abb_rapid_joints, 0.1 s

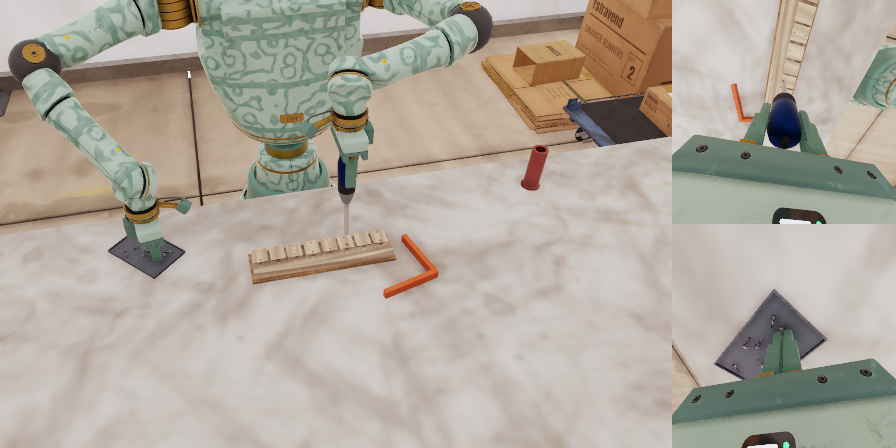R joints 92 61 -124 103 -120 62 -69, 412 -355 777, -1 0 -100, 99 16 -1, 2. L joints 101 21 -95 94 126 -104 15, 484 61 986, 0 0 -100, -100 -1 0, 37. Torso joints 319. Base. Camera 1365 -165 1711, -71 16 -69, 22 98 0
T_ROB_R: MoveAbsJ [92.2,60.8,-124.3,102.9,-120.2,61.9,-68.6], vmax, fine, tool0;
T_ROB_R: g_MoveTo 1.8;
T_ROB_L: MoveAbsJ [101.2,20.9,-95.2,93.6,125.5,-103.7,15.3], vmax, fine, tool0;
T_ROB_L: g_MoveTo 37.0;
Set_torso [319.0];
Set_base [0.0,0.0,0.0];

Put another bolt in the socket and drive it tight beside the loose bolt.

T_ROB_R: MoveAbsJ [93.6,61.7,-124.3,104.3,-120.4,63.4,-69.0], vmax, fine, tool0;
T_ROB_R: g_MoveTo 0.0;
T_ROB_L: MoveAbsJ [102.5,19.3,-95.2,94.2,126.8,-103.8,17.3], vmax, fine, tool0;
T_ROB_L: g_MoveTo 27.0;
